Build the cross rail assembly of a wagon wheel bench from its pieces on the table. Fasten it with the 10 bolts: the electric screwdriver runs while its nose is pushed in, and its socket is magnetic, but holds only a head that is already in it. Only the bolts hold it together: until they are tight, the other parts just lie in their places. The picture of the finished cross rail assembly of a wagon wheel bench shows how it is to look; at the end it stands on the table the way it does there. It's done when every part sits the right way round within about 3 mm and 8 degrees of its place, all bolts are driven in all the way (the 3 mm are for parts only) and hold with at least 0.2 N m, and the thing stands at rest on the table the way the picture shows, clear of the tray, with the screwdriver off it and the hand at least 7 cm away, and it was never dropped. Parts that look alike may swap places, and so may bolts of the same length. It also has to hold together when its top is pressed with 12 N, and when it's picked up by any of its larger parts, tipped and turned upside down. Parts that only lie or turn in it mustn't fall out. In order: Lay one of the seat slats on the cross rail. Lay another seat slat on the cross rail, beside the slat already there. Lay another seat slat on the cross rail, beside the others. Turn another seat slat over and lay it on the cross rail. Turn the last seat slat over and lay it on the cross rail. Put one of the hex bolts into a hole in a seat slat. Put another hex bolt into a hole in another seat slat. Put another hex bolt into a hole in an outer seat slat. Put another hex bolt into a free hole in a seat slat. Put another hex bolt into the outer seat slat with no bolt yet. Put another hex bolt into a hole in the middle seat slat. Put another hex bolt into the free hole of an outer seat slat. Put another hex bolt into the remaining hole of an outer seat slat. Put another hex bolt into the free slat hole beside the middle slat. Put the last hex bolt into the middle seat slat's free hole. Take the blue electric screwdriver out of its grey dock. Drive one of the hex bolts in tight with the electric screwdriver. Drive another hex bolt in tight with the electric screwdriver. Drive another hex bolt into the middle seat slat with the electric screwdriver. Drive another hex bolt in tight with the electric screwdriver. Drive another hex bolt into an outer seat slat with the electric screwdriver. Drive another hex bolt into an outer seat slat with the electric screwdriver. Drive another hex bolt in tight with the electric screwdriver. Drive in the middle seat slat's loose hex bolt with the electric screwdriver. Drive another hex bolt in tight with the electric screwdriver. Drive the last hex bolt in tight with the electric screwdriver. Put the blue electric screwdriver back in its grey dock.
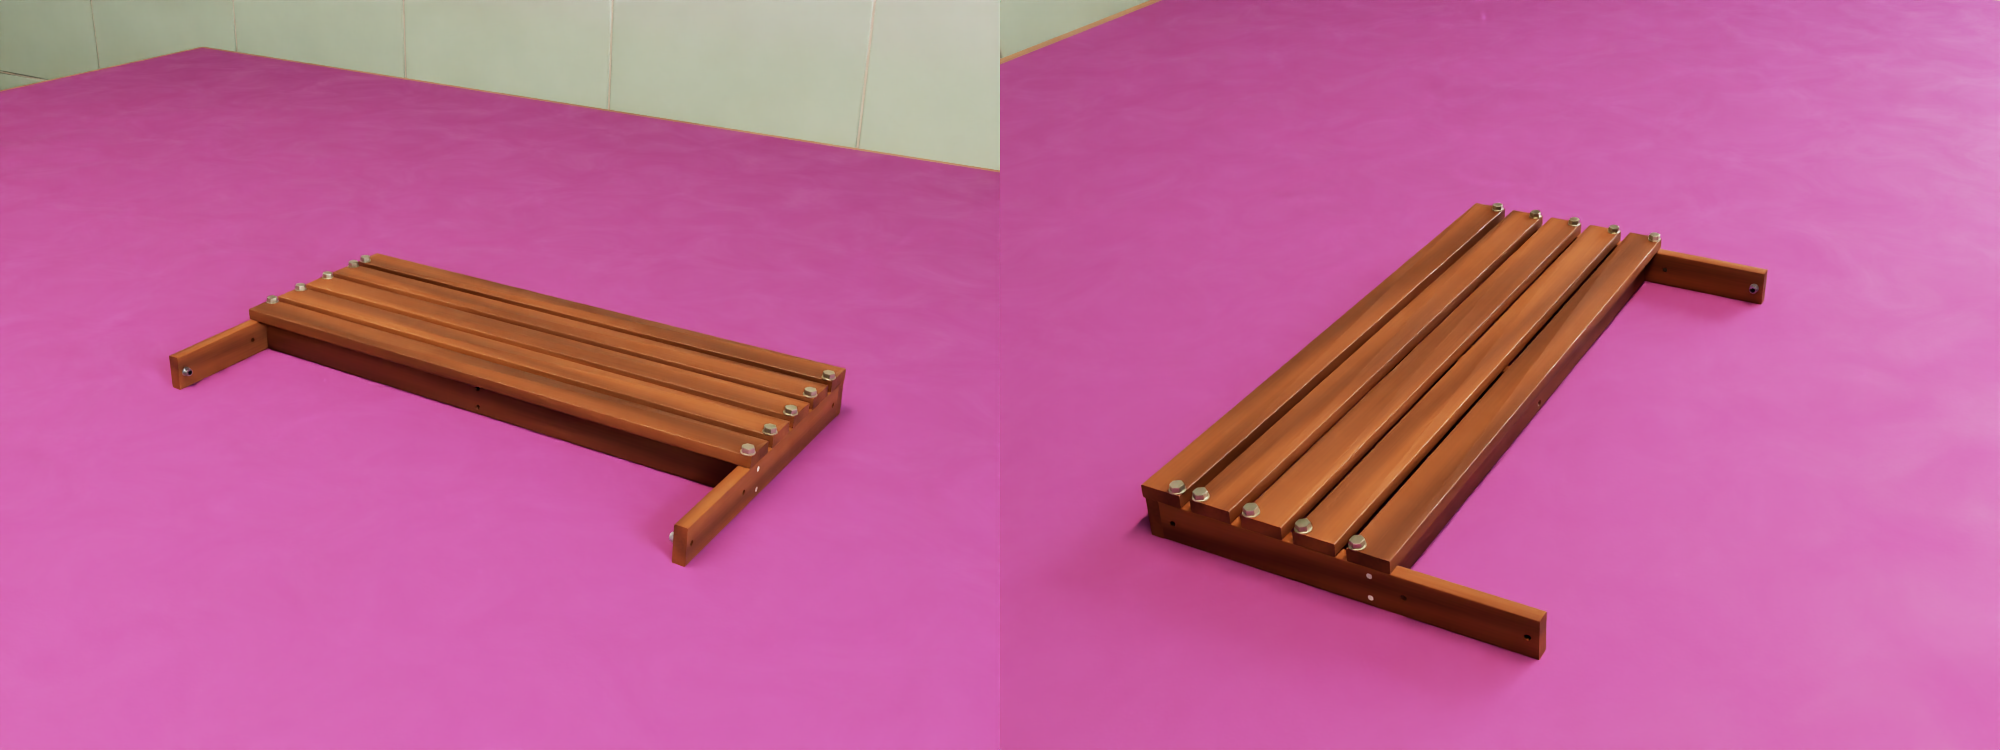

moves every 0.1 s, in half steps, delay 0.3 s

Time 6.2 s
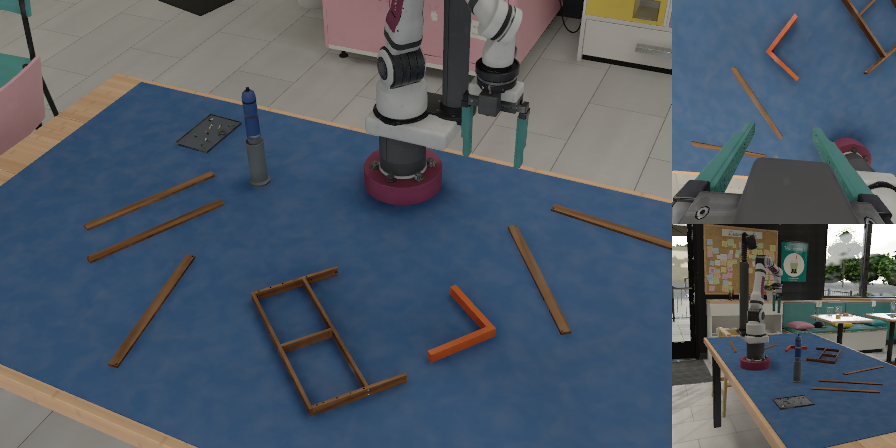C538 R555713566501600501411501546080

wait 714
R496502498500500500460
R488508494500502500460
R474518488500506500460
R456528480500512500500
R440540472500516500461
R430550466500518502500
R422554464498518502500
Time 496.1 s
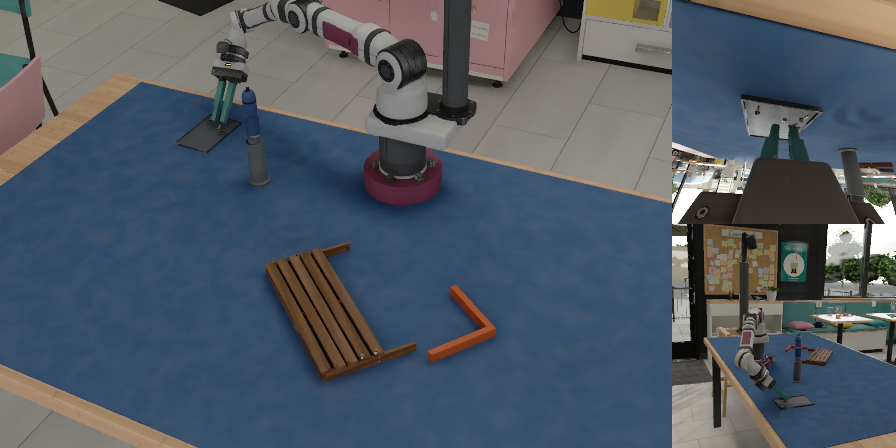C538 R411776712474570434593500464012

R500508500
R500508500
R500508500500500500488
hold
hold
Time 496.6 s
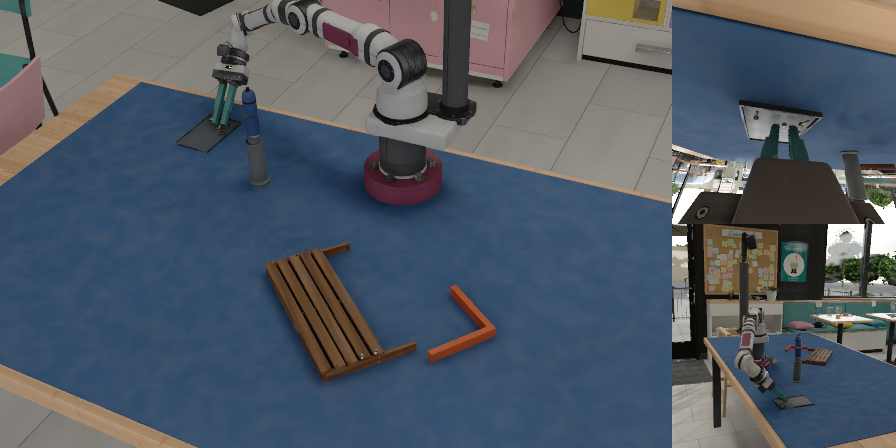C538 R411778712473570434593500463012

hold
hold
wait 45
R500496500
R500484500
R498472496500500502500
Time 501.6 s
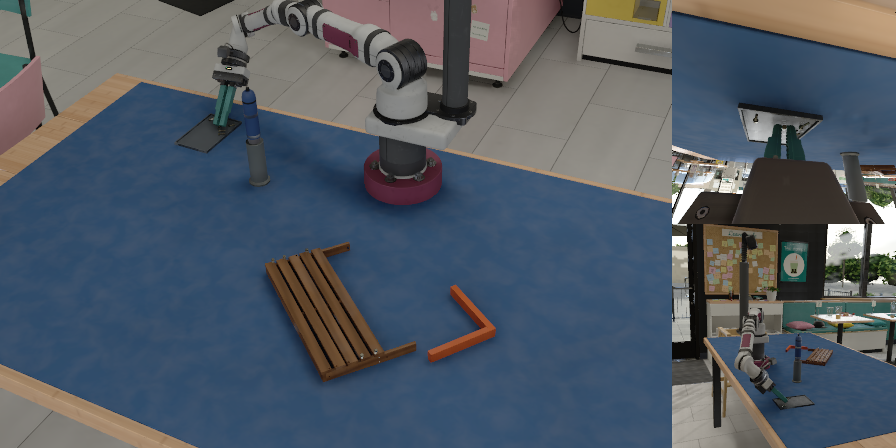C538 R411778712473570434593500463006

R496466488502496504500
R490470476502486508500
R480482456504476516500
R470492434508466524500
R462494414510456530500
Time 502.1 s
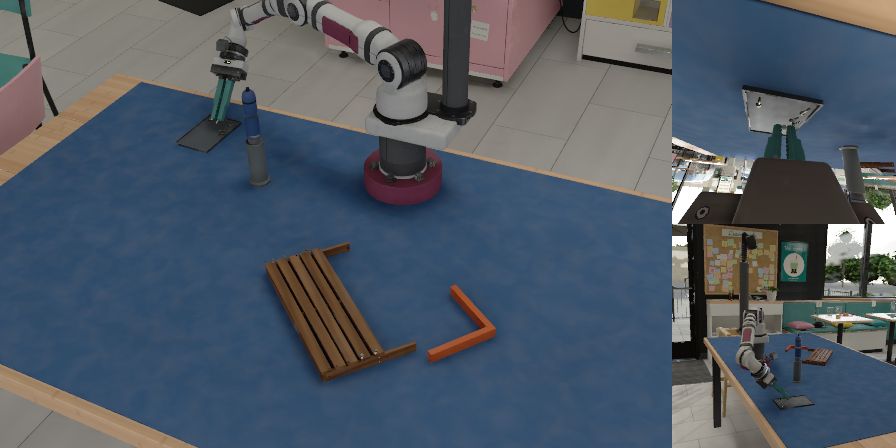C538 R410772709474570434595505469006

R460494404510448536500
R462496398508446538500
R464496398508446538500
R468496396508446540500
R472496394506444542500
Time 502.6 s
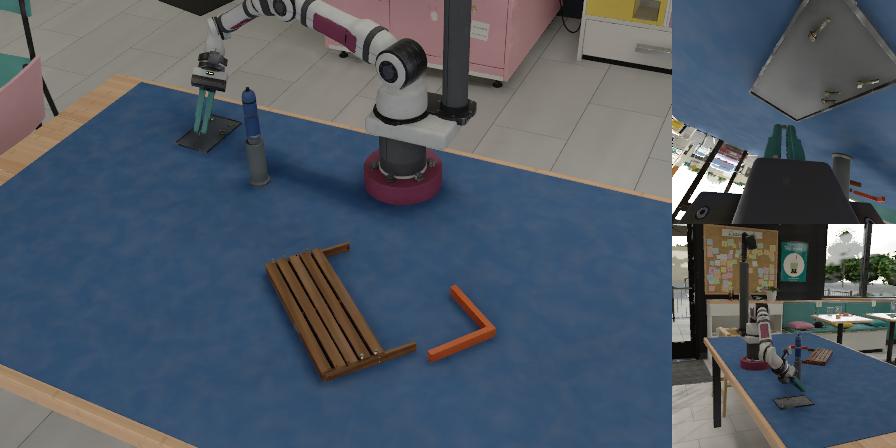C538 R401771687482570431594532507006

R476496394506444542500
R482496396506444542500
R490496398504444542500
R496496400502442542500
R504496404502442542500
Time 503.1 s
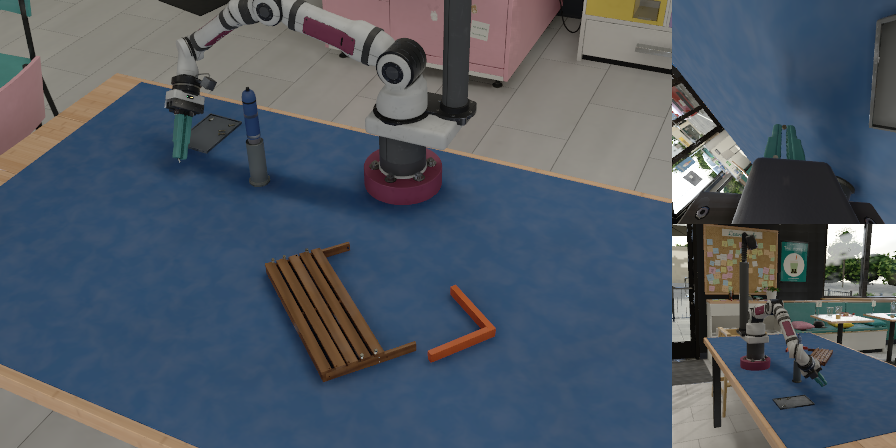C538 R395770656493569428555563555006

R512496406502444542500
R520496408502444542500
R528496412500444540500
R536494414500442540500
R544494418500442540500
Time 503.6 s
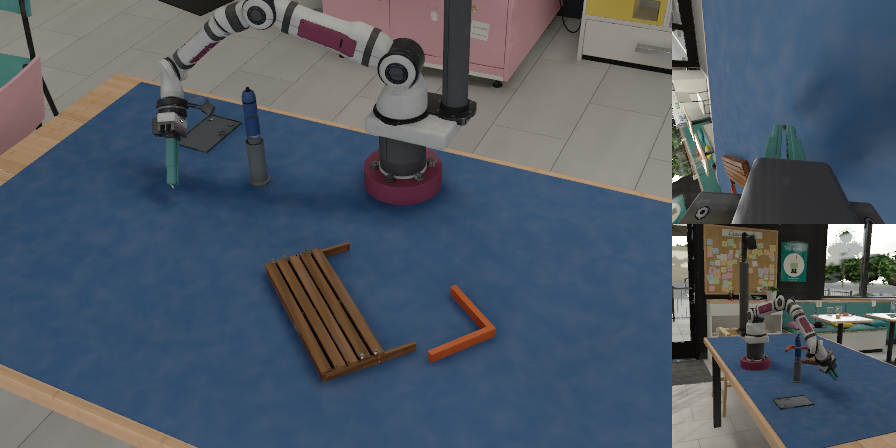C538 R397769633502570429501571570006

R554496422498442540500
R564496426498440538500
R570496430498440538500
R578496432496440538500
R584498434496440536500
